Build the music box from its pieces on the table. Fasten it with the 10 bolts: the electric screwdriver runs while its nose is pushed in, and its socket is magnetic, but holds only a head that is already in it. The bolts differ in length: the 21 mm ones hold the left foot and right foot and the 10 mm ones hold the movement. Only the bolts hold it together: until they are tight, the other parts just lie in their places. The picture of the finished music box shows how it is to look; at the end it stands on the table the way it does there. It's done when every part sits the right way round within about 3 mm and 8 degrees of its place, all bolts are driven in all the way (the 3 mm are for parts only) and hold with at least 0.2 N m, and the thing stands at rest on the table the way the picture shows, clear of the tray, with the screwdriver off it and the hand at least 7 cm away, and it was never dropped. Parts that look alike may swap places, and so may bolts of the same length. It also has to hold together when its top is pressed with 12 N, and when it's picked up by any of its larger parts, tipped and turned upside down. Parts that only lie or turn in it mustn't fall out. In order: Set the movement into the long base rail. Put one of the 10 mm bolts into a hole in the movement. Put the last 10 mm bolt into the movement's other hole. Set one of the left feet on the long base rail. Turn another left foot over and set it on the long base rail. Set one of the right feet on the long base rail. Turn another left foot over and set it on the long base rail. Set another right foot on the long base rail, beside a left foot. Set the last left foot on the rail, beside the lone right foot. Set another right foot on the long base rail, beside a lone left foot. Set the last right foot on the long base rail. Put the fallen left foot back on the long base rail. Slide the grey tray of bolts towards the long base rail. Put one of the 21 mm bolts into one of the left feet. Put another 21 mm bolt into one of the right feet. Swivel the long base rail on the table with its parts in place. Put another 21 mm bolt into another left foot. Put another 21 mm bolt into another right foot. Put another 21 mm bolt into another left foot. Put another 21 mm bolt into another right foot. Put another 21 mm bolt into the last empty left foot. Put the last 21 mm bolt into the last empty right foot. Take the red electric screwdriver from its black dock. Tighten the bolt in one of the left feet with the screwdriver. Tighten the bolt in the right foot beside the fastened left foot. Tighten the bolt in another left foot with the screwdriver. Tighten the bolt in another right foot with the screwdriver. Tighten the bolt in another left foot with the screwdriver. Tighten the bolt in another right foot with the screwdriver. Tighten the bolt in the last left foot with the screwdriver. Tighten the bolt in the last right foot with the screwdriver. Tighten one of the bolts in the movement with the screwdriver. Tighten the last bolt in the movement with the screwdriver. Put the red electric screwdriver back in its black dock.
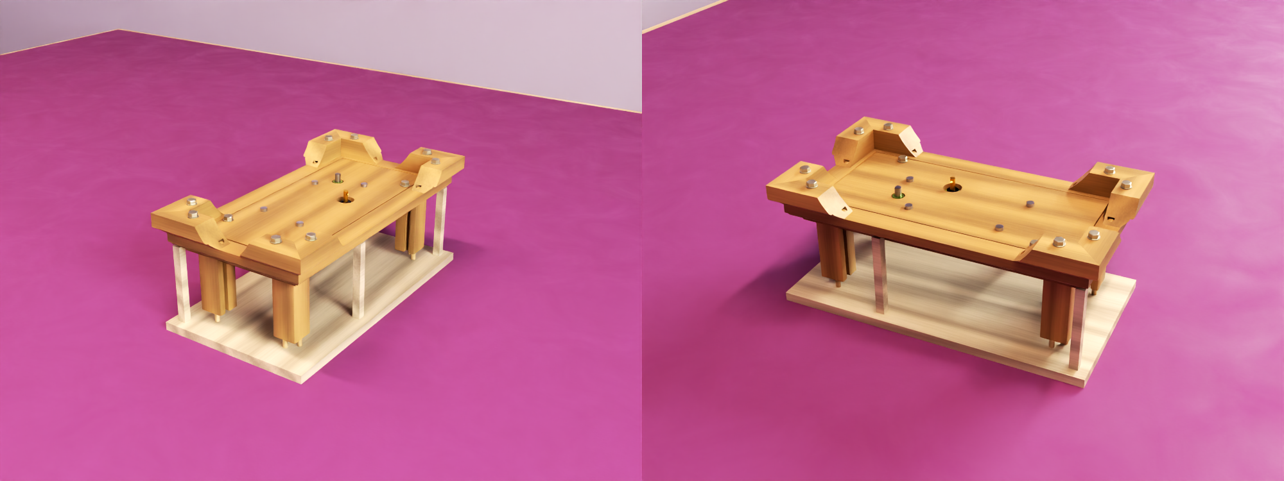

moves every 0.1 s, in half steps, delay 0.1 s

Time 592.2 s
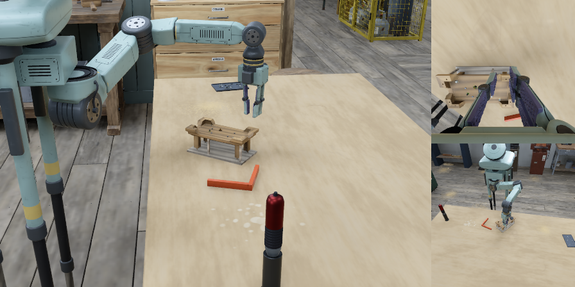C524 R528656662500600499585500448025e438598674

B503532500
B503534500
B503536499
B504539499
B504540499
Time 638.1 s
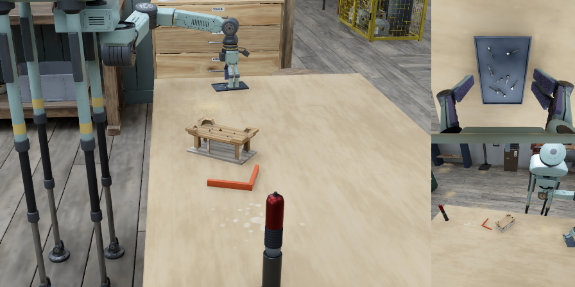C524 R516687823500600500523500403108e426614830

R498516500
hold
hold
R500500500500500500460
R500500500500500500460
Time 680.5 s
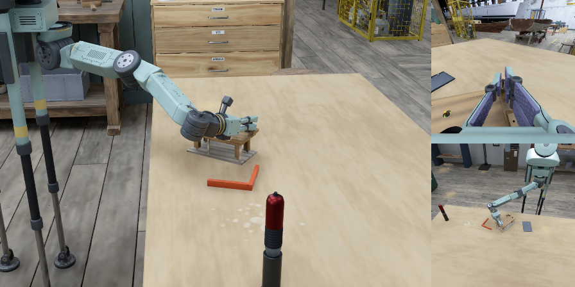C524 R526662646569523568570500429006e430627674

R500504500
R500504500
hold
hold
hold
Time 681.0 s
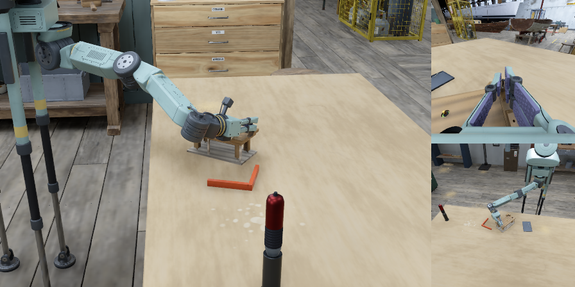C524 R526663646569523568570500429006e430627674

hold
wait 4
R500500500500500500503
hold
hold
R498500501
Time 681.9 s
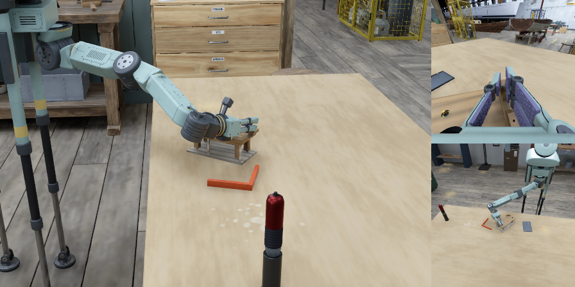C524 R526663646569523568570500429009e430627674

R498498501
R498498501
hold
hold
R500498500
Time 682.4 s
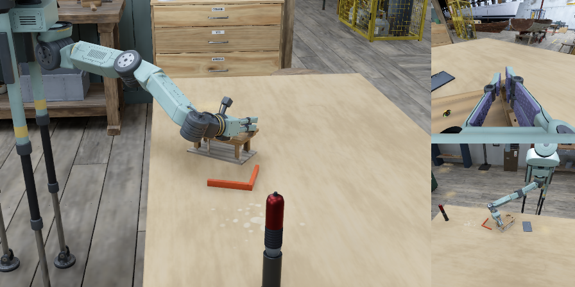C524 R525663646569523568570500429009e431626675

hold
R500500500500500500507
hold
hold
hold
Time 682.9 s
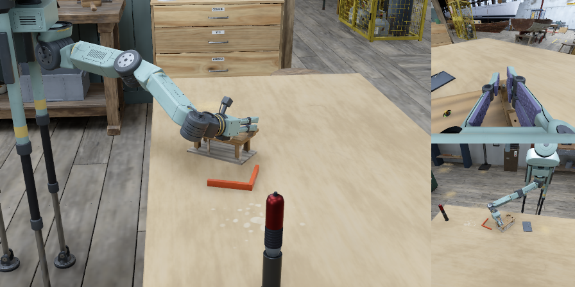C524 R525663646569523568570500429016e431626675

R500498500
R500492500
R500484500
R497476497
R495472495
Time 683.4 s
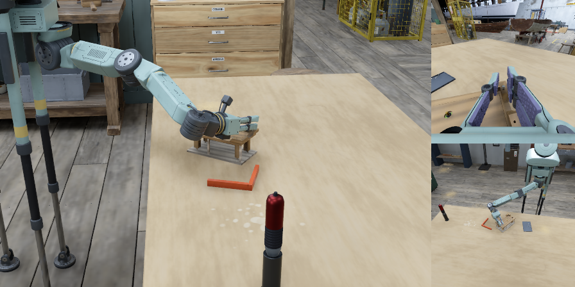C524 R525660646569523568570500429016e431624676

R495472495
R495478497
R497488497
hold
hold
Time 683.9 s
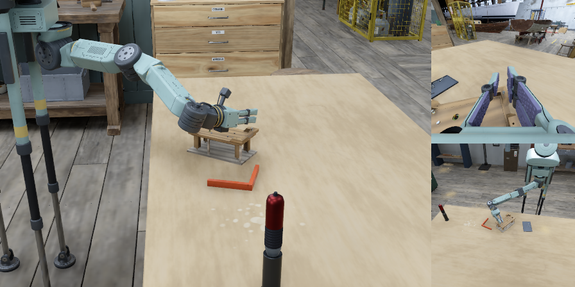C524 R524655645569523568570500429016e431621676

hold
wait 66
R500492500
R500480500500500500494
R499474506499508504500
R496478516498520510500
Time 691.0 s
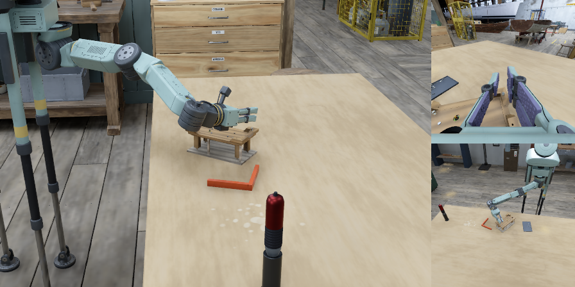C524 R524653645570523568570500428013e432618678

R492480525497526514500
R488490530494534515500
R485504533493542521500
R481514543494550525500e522442656
R477518550493558529500e516464681
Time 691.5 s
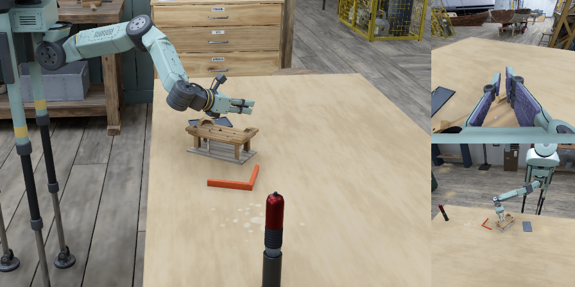C524 R521650652583536543544505411010e441598710

R474518553492564531500e502484698
R471514557494568532500e486504703
R468512554498568531500e468512684
R465512555502570532500e457524671
R465510555505568530500
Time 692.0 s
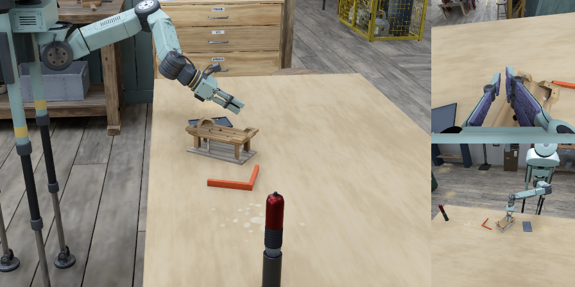C524 R514654666580560493486507401010e436598758

R469508558509568529500e444506614
R471506557514568528500
R471506557516566527500
R471504557517566523500
R469506556519566521500
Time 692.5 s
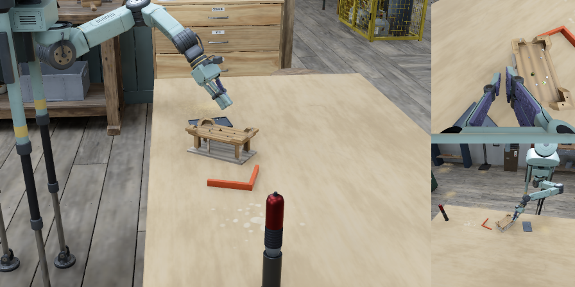C524 R506656680549579463433507426010e425600779

R468512560524570520500
R467520556525570517500
R469526556527570515500
R469534558531570510500
R470540561532570504500
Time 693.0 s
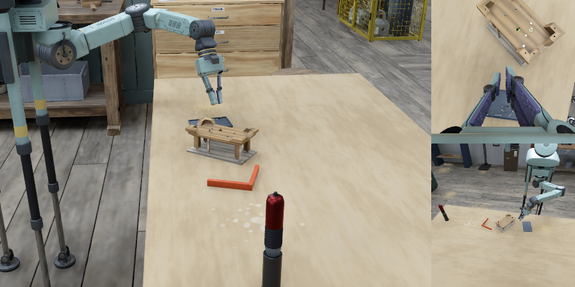C524 R498660695513592464402506480010e426607781

R471546565533568500500
R473548565532568498500
R471550565532568496500
R470550561532566496500
R478540548526554496500
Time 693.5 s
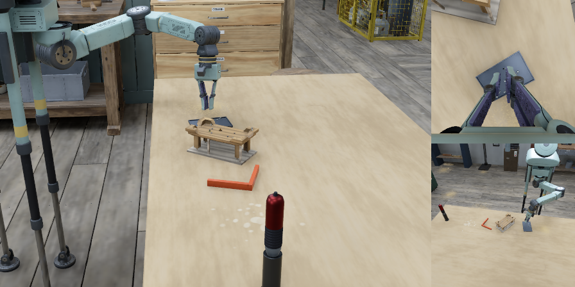C524 R490673712500599488409505542010e425608782

R485530533519538499500
R493516519511520499500
R496506507
hold
R500500500
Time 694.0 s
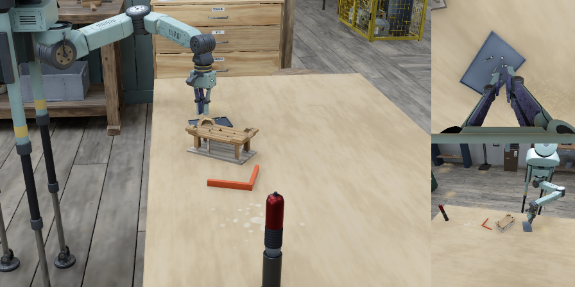C524 R488678718500600500422500563010e425608783

hold
hold
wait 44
R501502496507500496500
R504508491515500489500
R502510484526500480500
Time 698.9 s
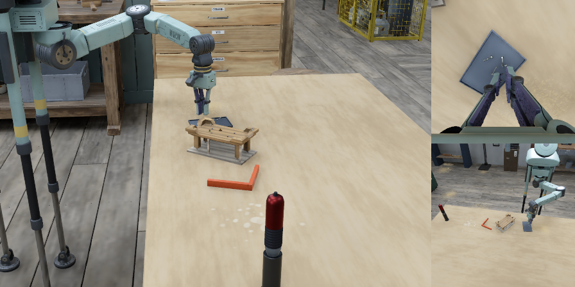C524 R488679717504600505422500562010e426607781

R499512481536498472500
R497512481538498470500
R499514481535498474500
R499514487523498481500
R498512493
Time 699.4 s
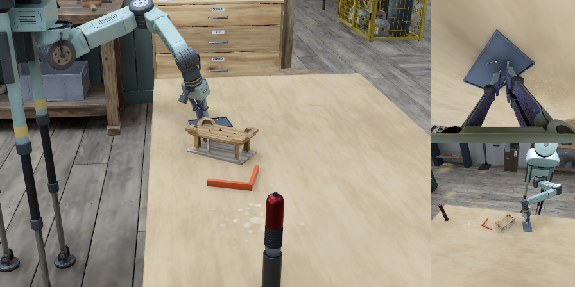C524 R488682713525591533421500561010e432599769

R497508497502500499500
R494504492
R493502488
R490502489
R490502491
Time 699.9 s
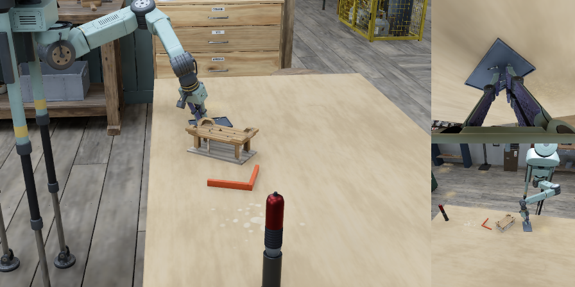C524 R486683711526590534421500561010e432599767

R492502490
R494502490
R494500492
R495494495
R500486498
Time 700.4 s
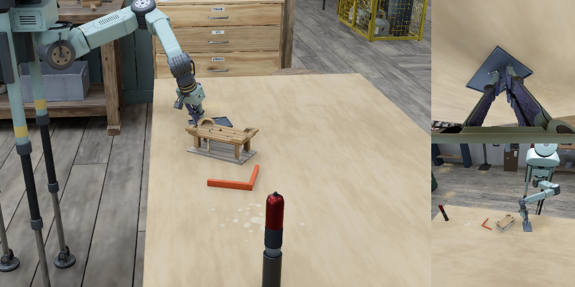C524 R484683709526591534421500561010e433599766

R502484499
hold
hold
hold
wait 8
R501500502498498501503
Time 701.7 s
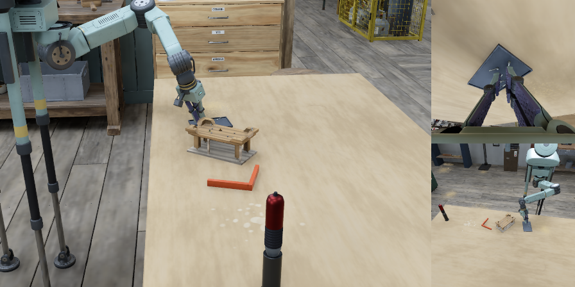C524 R485681709526591534421500561010e432598766

R501500511493496504500
R502498523487490509500
R507494539476480514500
R509492548466474520500
R510490552462472521500
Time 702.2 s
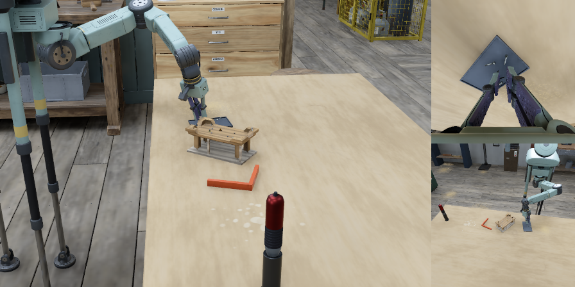C524 R486680716512597520414501550013e428601776

R507492545464474520500
R504494534472480514500
R503498519482488508500
R502498507
hold
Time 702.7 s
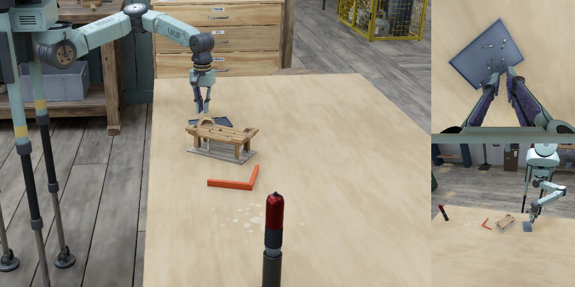C524 R487678723500600500407500537013e422607786

hold
hold
R498500501500498500500
hold
R500500500
hold
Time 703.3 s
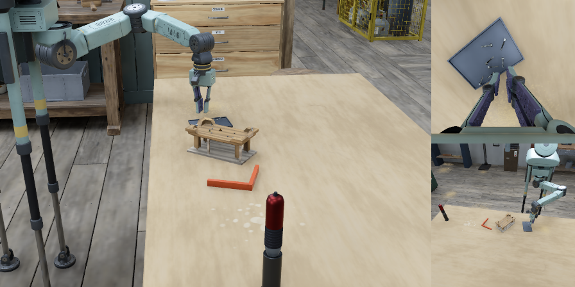C524 R487678723500600500407500536013e422607786

hold
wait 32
R500502498
R498508493
R494514484
R490520475
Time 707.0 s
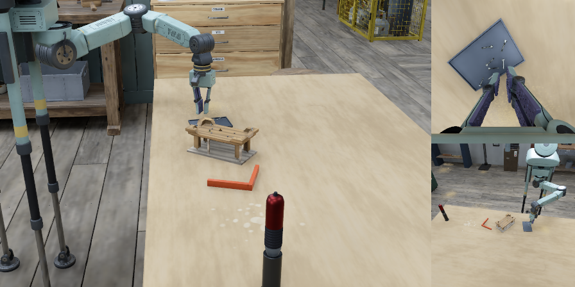C524 R486680722500600500407500536013e423608785

R487522468
R487524468
R490524473
R494520484
R497516495
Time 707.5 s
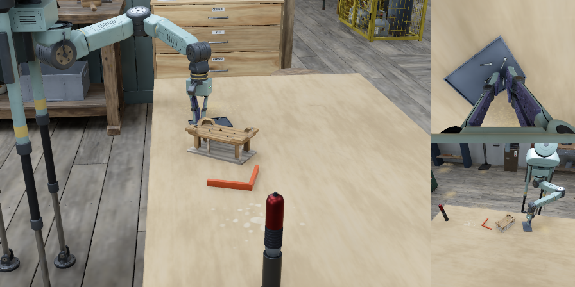C524 R484686715500600500407500536013e425610783

R500508500
hold
R500506500500498500487
hold
hold
hold
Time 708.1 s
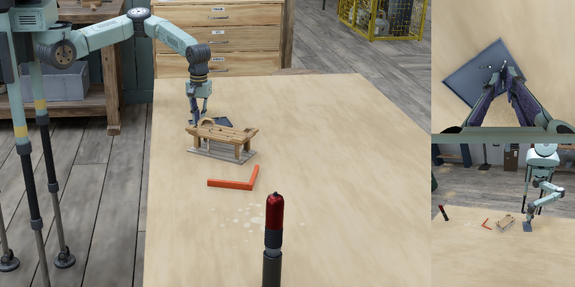C524 R484686715500600500406500535013e425610783

hold
hold
hold
hold
hold
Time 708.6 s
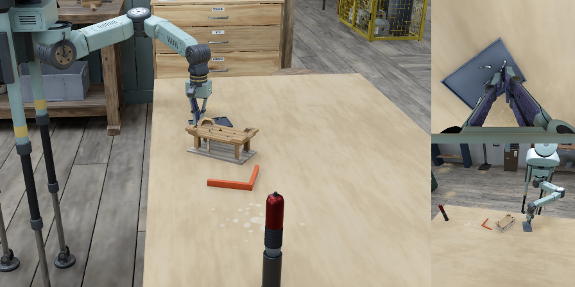C524 R484686715500600500406500535006e425610783

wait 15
R502498500
R502486500
R504466493496494501500
R508442477490482499500
R517430459482466499500
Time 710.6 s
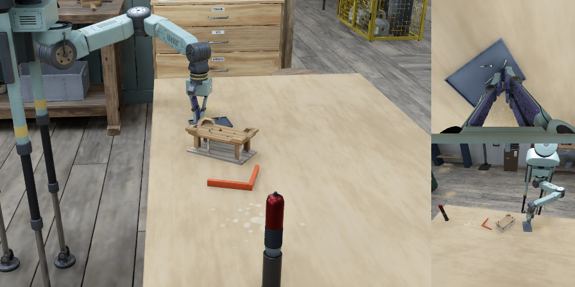C524 R484682714500600498405501532006e425608782

R525428440473450499500
R530434429468440498500
R534434422464436497500
R535436420463434493500
R533444420463434491500
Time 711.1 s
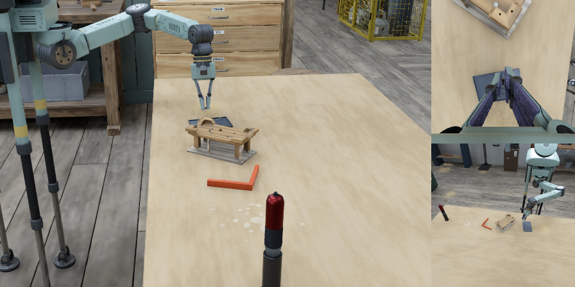C524 R491663697509596474402504483006e426605780

R530458421467434485500e500486494
R535468420470434480500
R534478422473434477500
R532488423474436473500e518474463
R529496425476436471500e536502449
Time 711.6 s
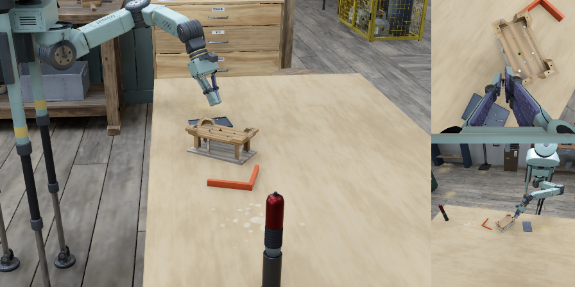C524 R500654676542583464430505429006e428598774

R533500420479434468500
R534500422486434466500
R532498423491434463500
R531498425493432461500
R531504427497434462500
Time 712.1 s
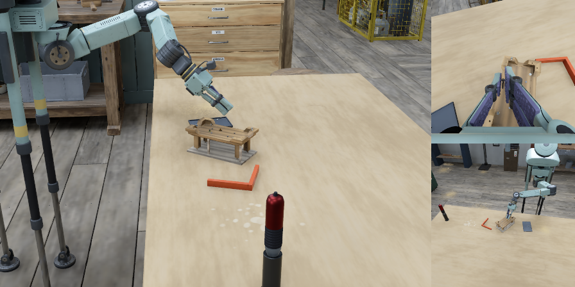C524 R508654656578561489483505402006e441601745

R531506427502434461500e524532300
R529506427506434460500
R522504436509440465500e480550301
R516510446507450471500
R513510456506460475500
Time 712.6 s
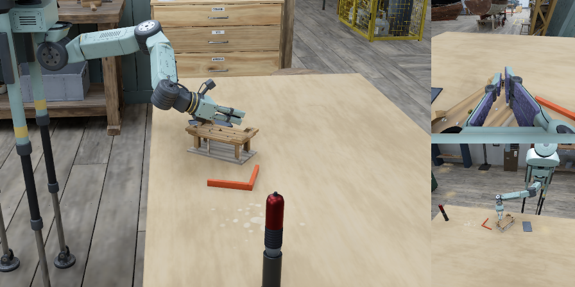C524 R516655638586535538540503408006e440613696

R511514466505468481500
R503522480505482489500
R499526496
R499516504
R501506502500500500500
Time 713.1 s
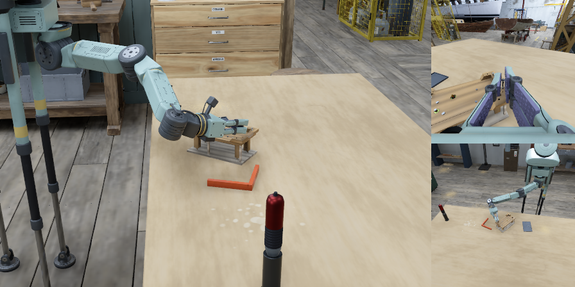C524 R517660633580524555556500417006e434623680

hold
hold
hold
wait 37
R500502500
R499506498
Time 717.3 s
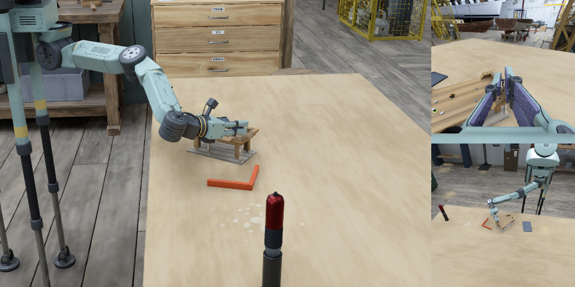C524 R517661633580524555557500417006e434623680

R499508496
R499506498
R500504500
R501502502
R503502503
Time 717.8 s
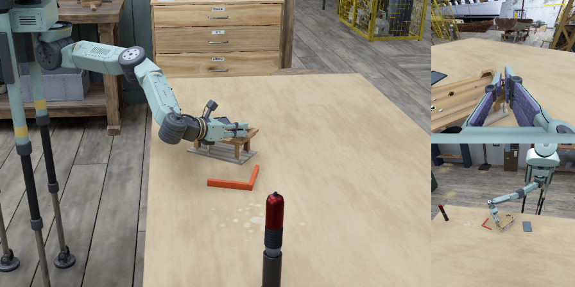C524 R517662632580524555557500417006e433624679

R503504503
R502506500
R498506500
R498506500
hold
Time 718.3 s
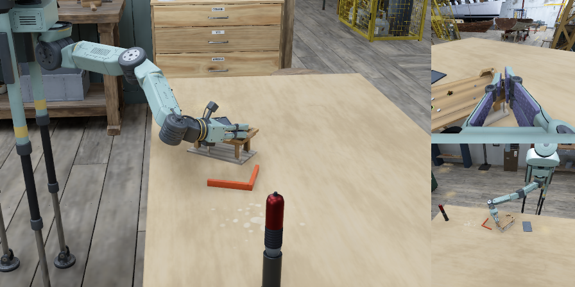C524 R517663633580524555556500417006e433625679

R500500500
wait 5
R500500500500500500514
R500500500500500500503
hold
hold
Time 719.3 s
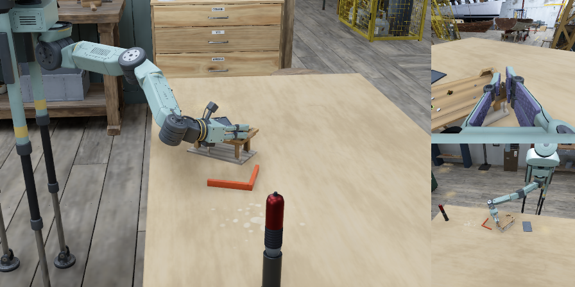C524 R517663633580524555556500417011e433625679

hold
R498498501
hold
R500500502
hold
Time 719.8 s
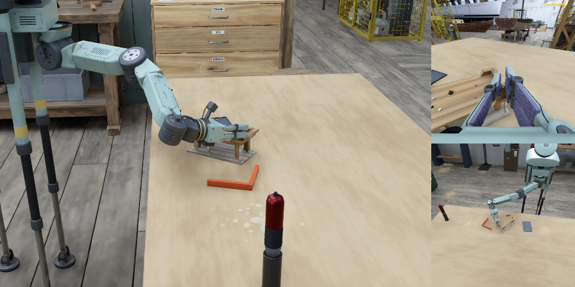C524 R517663633580524555556500417009e433625679

hold
R500500500500500500507
hold
hold
hold
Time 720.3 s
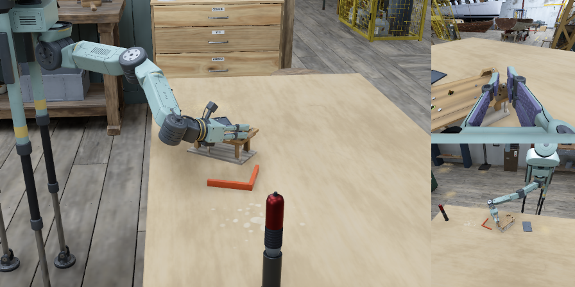C524 R517663633580524555556500417016e434625679

hold
R500494500
R500486500
R498476500
R497468497
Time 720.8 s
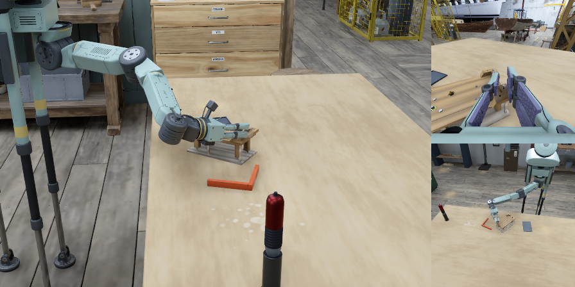C524 R517661633580524555556500417016e434623680

R495468495
R495474497
R495484497
R498492500
hold
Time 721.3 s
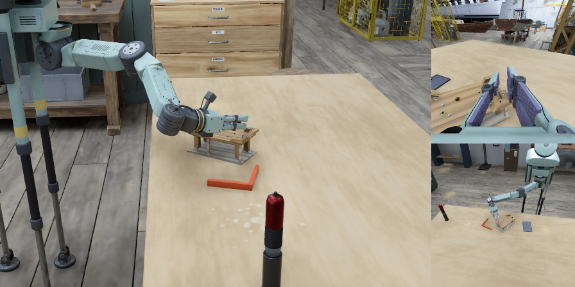C524 R516655632580524555556500417016e434620680

hold
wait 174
R500496500
R500482498
R500472502497506505540
R497472512490520522540
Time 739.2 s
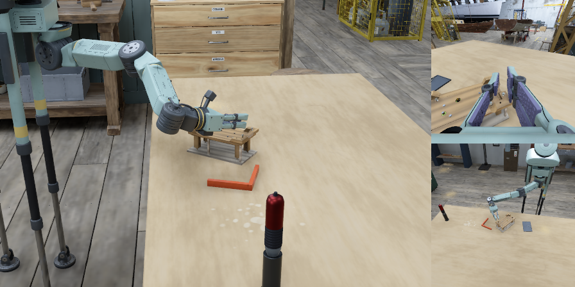C524 R516653632580524555556500417016e434617682

R494484525484534539540
R490500531480544548540e540436644
R486516531480548555540
R481522534485548560540
R479520534489548561540
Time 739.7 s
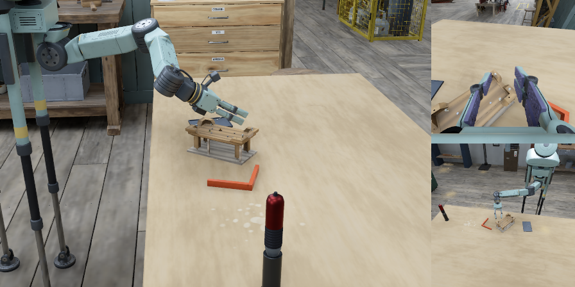C524 R513652638577560521525503403054e443605715

R477520533493550562540
R478520530497550559540
R478520530503550561540
R478520530510550560500
R478520531513550561500
